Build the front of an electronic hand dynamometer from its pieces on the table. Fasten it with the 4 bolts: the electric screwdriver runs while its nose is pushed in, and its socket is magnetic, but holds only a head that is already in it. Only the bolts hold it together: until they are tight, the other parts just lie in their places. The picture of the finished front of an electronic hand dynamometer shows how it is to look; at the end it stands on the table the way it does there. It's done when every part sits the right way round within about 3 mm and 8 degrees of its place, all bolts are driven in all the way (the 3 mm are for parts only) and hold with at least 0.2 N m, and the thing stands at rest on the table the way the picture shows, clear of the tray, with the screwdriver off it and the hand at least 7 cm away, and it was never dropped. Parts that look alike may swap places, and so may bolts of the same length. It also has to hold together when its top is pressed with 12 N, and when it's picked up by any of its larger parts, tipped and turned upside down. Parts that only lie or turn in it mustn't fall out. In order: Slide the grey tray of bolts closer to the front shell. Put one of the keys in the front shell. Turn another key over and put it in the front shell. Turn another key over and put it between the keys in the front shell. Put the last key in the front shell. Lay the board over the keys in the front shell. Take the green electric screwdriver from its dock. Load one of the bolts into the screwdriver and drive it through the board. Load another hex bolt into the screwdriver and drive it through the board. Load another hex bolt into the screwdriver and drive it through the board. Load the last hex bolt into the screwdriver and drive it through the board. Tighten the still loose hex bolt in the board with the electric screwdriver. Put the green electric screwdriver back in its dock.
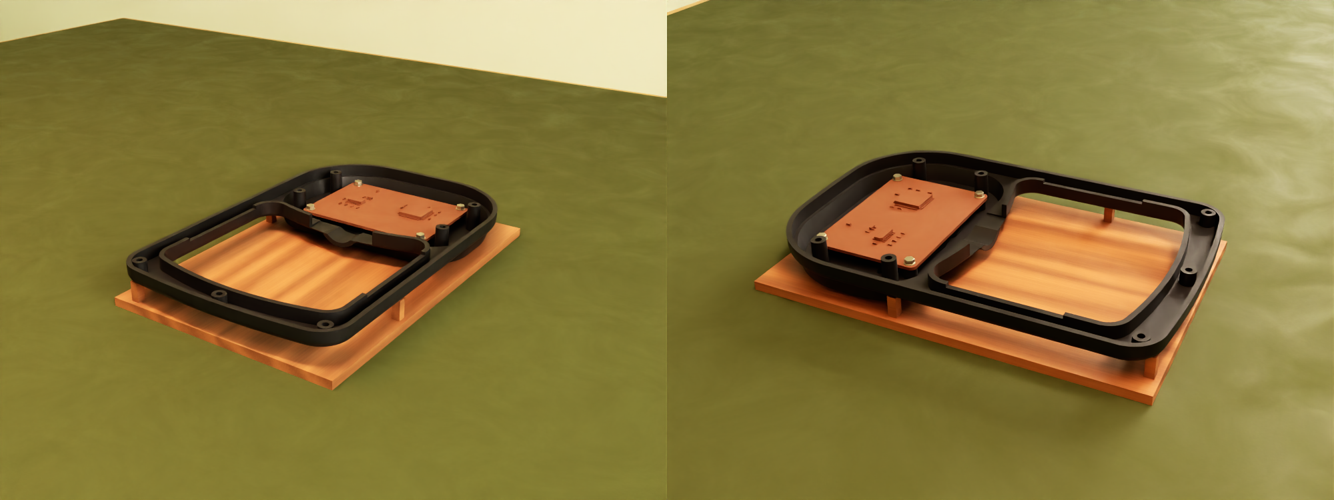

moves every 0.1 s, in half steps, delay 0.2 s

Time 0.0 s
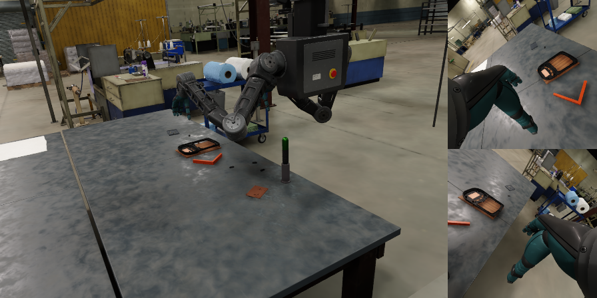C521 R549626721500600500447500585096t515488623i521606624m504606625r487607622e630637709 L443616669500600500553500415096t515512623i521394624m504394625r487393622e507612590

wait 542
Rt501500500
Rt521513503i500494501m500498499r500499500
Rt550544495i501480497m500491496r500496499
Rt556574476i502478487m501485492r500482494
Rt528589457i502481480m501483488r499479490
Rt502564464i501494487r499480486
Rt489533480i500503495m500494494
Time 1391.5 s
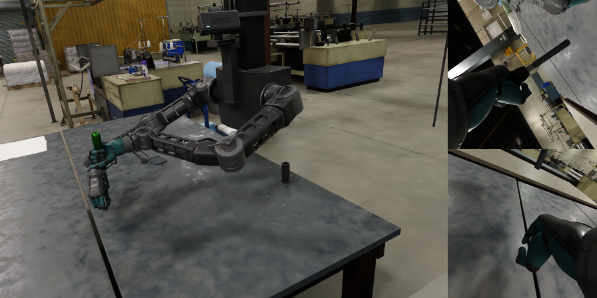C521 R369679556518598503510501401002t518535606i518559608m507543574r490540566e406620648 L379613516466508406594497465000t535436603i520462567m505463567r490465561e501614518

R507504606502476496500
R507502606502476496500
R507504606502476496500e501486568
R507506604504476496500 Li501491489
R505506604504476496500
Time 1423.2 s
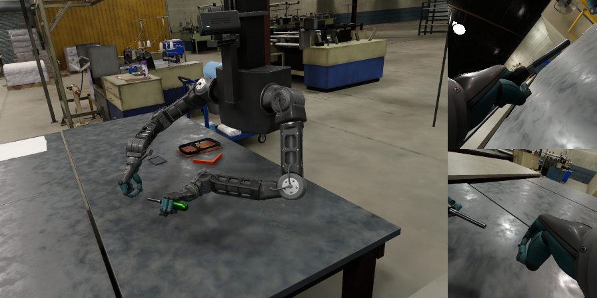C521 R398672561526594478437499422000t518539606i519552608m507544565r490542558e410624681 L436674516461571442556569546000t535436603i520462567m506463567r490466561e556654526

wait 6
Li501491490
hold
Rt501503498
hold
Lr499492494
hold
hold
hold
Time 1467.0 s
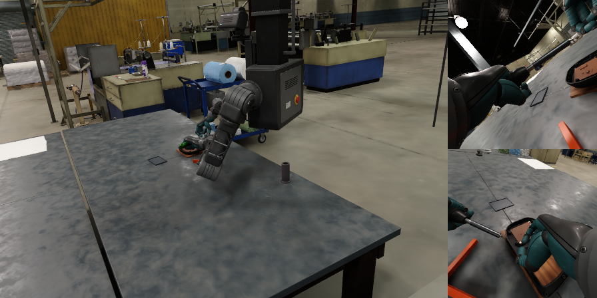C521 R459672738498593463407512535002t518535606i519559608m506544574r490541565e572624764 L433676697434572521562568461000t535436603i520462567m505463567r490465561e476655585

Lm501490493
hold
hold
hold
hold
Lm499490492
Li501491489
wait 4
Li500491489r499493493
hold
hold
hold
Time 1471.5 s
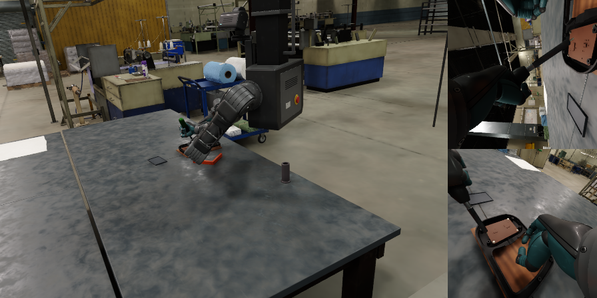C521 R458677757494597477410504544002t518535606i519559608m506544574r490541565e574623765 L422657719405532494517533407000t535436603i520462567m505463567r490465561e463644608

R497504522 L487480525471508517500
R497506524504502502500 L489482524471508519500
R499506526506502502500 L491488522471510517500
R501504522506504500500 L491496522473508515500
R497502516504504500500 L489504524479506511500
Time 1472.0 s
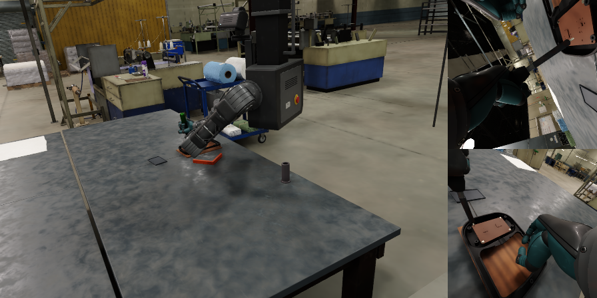C521 R457678764492598482411502546002t518535606i519559608m506544574r490541565e573623765 L419652726401513495507509401000t535436603i520462567m506463567r490465561e459638614

R496500510 L491516518488504507500
L496524508i502491489m500491492
L500524500r499493493
hold
hold
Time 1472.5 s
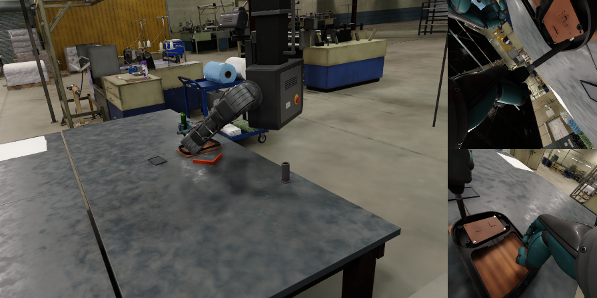C521 R457678767492598484412500548002t518535606i519559608m506544574r490541565e573623765 L417655730400504497503497400000t535436603i520462567m506463567r490465561e458635618

L498498500
hold
Li501491490
hold
hold
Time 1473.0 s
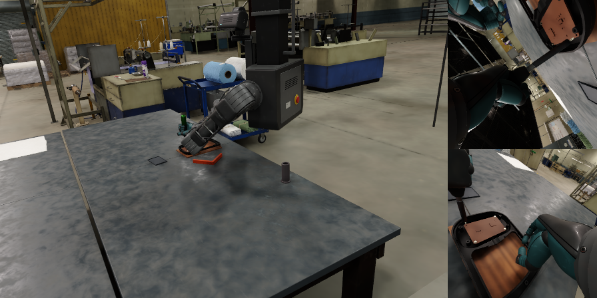C521 R457678766492598484412500548002t518535606i519559608m506544574r490541565e573623765 L417656729400504497502497400000t535436603i520462567m506463567r490465560e459636618

hold
hold
hold
hold
Li500491490
hold
Lm500490493
Lr500492494
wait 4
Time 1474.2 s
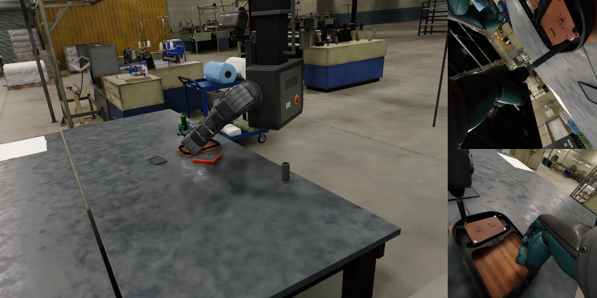C521 R457678766492598484412500548002t518535606i519559608m506544574r490541565e573623765 L417656729400504497502497400000t535436603i520462567m506463567r491465561e459636618

Li501491489
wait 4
Lr499493493
Lm499491492
hold
Li502491489
hold
hold
hold
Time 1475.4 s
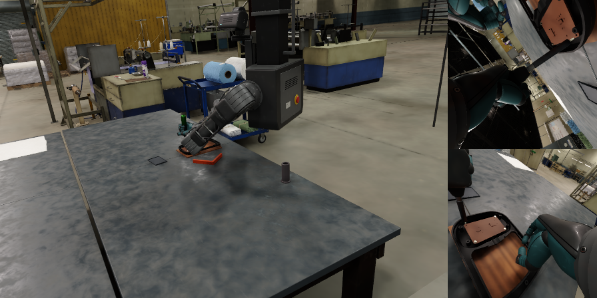C521 R457678766492598484412500548002t518535606i519559608m506544574r490541565e573623765 L417656729400504497502497400000t535436603i520462567m505463567r490465560e459636618

hold
Li501491490
Lm500490493
Lr499492494
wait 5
Lm500491492
hold
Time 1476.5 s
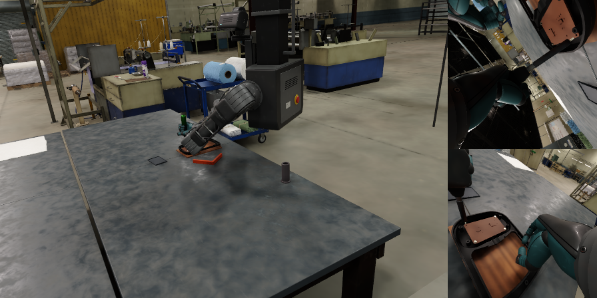C521 R457678766492598484412500548002t518535606i519559608m506544574r490541565e573623765 L417656729400504497502497400000t535436603i520462567m505463567r490465561e459636618

Li500491490
hold
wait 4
Li501491490
Lm501490492
hold
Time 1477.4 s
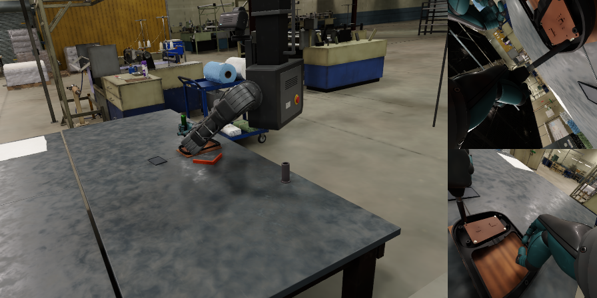C521 R457678766492598484412500548002t518535606i519559608m506544574r490541565e573623765 L417656729400504497502497400000t535436603i520462567m505463567r490465561e459636618

hold
hold
hold
Lm500490492r500493493
Li502491489
Lm499490493
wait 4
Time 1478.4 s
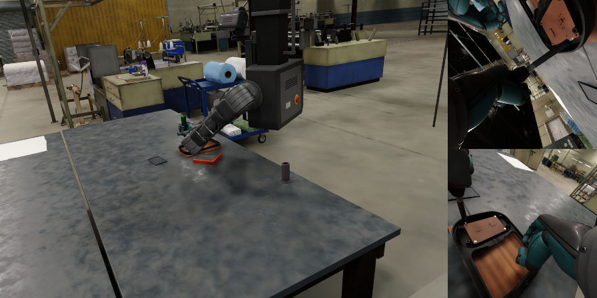C521 R457678766492598484412500548002t518535606i519559608m506544574r490541565e573623765 L417656729400504497502497400000t535436603i520462567m505463567r491465560e459636618

Li501491490
hold
hold
hold
hold
Lr499492494
Li500491490m500491492
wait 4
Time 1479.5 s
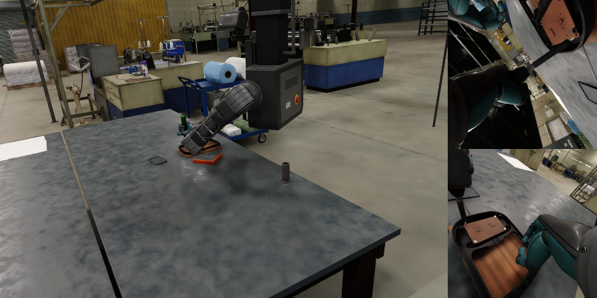C521 R457678766492598484412500548002t518535606i519559608m506544574r490541565e573623765 L417656729400504497502497400000t535436603i520462567m505463567r491465561e459636618

hold
hold
hold
hold
Li501491489
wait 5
Li502491489
hold
hold
hold
hold
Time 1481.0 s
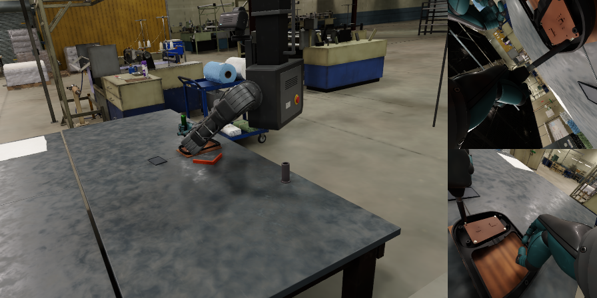C521 R457678766492598484412500548002t518535606i519559608m506544574r490541565e573623765 L417656729400504497502497400000t535436603i520462567m506463567r491465561e459636618

Lm500490493
hold
Li501491490r499493493
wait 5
Li500491490
hold
hold
hold
Lm499491492
hold
hold
hold
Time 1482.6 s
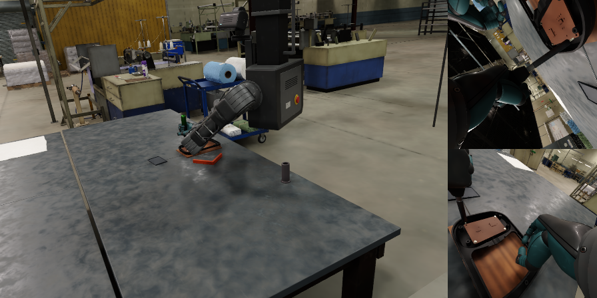C521 R457678766492598484412500548002t518535606i519559608m506544574r490541565e573623765 L417656729400504497502497400000t535436603i520462567m505463567r490465560e459636618

Li501491489
hold
hold
hold
Li502491490m500490493r500492494
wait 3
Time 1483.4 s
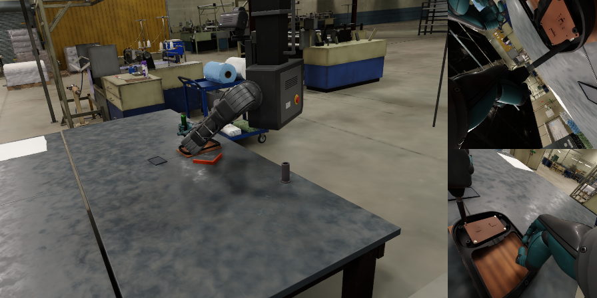C521 R457678766492598484412500548002t518535606i519559608m506544574r490541565e573623765 L417656729400504497502497400000t535436603i520462567m505463567r491465560e459636618

hold
hold
Lm500491492
Li501491490
hold
hold
hold
Lr499493493
hold
hold
Li500491490
hold
hold
hold
Lr499492494
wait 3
Li501491489m501490493
hold
hold
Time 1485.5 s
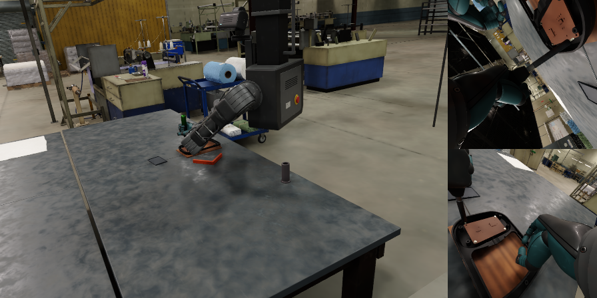C521 R457678766492598484412500548002t518535606i519559608m506544574r490541565e573623765 L417656729400504497502497400000t535436603i520462567m505463567r490465561e459636618

hold
L500500502
L502502504i502491489m500490492
L502504504
Lm499490492
L500502500
L500502500
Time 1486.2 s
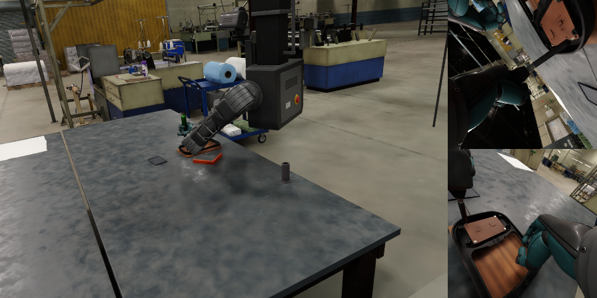C521 R457678767492598484412500548002t518535606i519559608m506544574r490541565e573623765 L418657730400504497503497400000t535436603i520462567m506463567r490465561e459636619

hold
L500502502
Li501491490
hold
hold
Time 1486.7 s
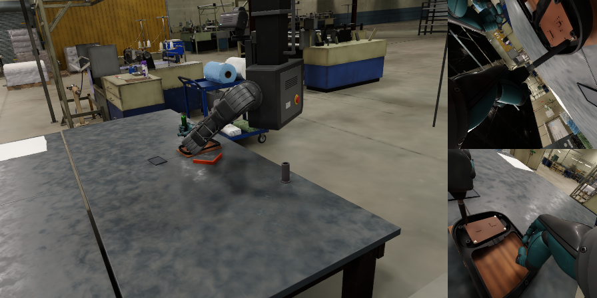C521 R457678766492598484412500548002t518535606i519559608m506544574r490541565e573623765 L418657730400504497502497400000t535436603i520462567m505463567r490465561e459636619

L500498498
hold
L502500500
Li500491489r500493493
L502500504
hold
L498500502
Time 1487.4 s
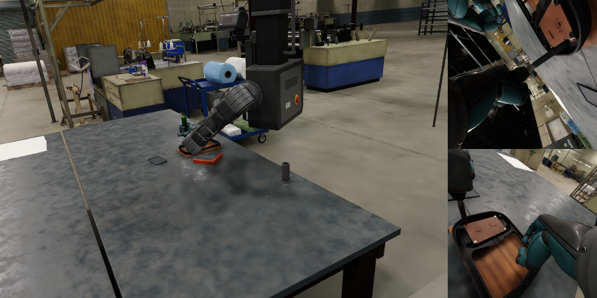C521 R457678766492598484412500548002t518535606i519559608m506544574r490541565e573623765 L418658730400504497502497400000t535436603i520462567m505463567r490465561e460636619

L496500500
L496500500
Li501491490
L498500498
hold
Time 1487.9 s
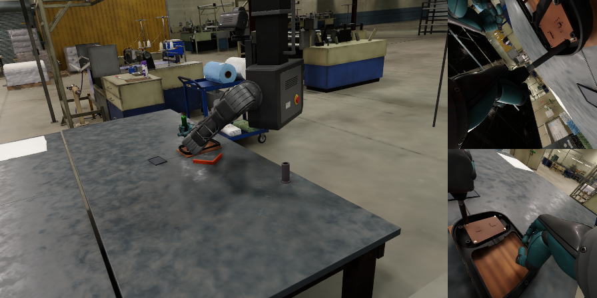C521 R457678766492598484412500548002t518535606i519559608m506544574r490541565e573623765 L418658730400505497502497400000t535436603i520462567m505463567r491465560e460636619

L500500498
L502500498
L504500500
hold
L502498504r499493494
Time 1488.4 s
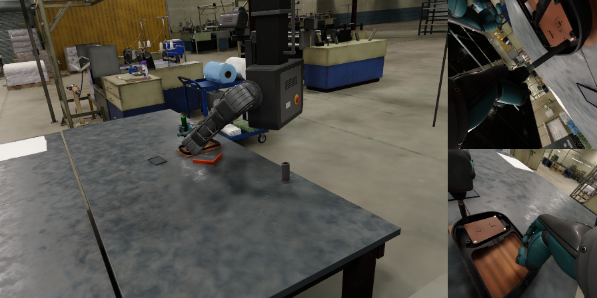C521 R457678767492598484412500548002t518535606i519559608m506544574r490541565e573623765 L418658730400505497503497400000t535436603i520462567m505463567r491465560e459636618

Li502491490
L498498502
hold
hold
hold
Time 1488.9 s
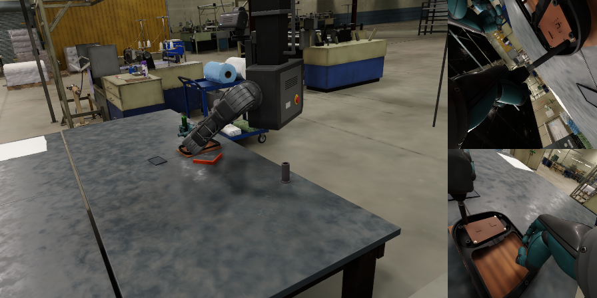C521 R457678766492598484412500548002t518535606i519559608m506544574r490541565e573623765 L418658730400504498502497400000t535436603i520462567m505463567r490465561e460636619

L500500500
Lm500490492
Li501491490
hold
hold
hold
hold
hold
hold
Li500491490
hold
hold
hold
hold
hold
hold
Li501491489
hold
hold
hold
hold
hold
Li502491490
hold
hold
hold
hold
hold
hold
Li501491490
hold
hold
hold
hold
hold
Lm500490493
hold
Li500491490
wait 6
Li501491489r500493493
Lm500491492
hold
hold
hold
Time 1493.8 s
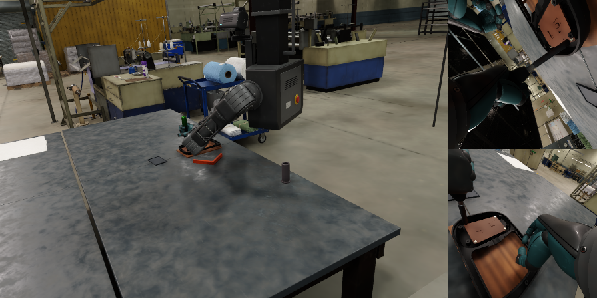C521 R457678766492598484412500548002t518535606i519559608m506544574r490541565e573623765 L418658730400504497502497400000t535436603i520462567m506463567r491465560e460636619

hold
Li502491490
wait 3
Li501491490
Lr499492494
hold
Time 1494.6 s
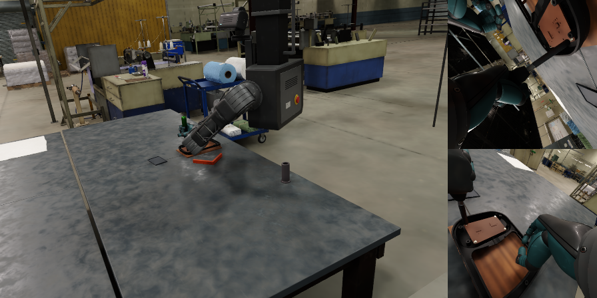C521 R457678766492598484412500548002t518535606i519559608m506544574r490541565e573623765 L418658730400504498502497400000t535436603i520462567m506463567r491465560e460636619

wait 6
Li500491490
Lm499490493
hold
hold
hold
hold
Li501491490r499493493
hold
L500500500m500490492
L500502500
L498504500e496496502
L498506500i502491490
L498504500
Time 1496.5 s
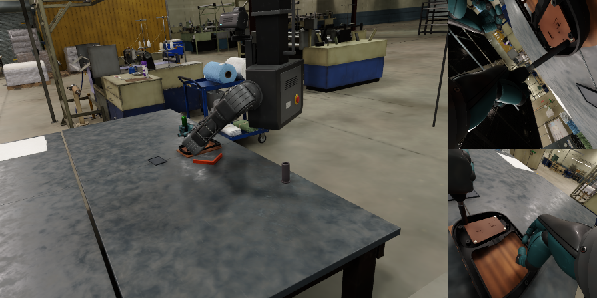C521 R457678766492598484412500548002t518535606i519559608m506544574r490541565e573623765 L418658730400504497502497400000t535436603i520462567m505463567r490465561e460636619

L500506500m501490492
L500508502
L500510502
L502510502
L502510500
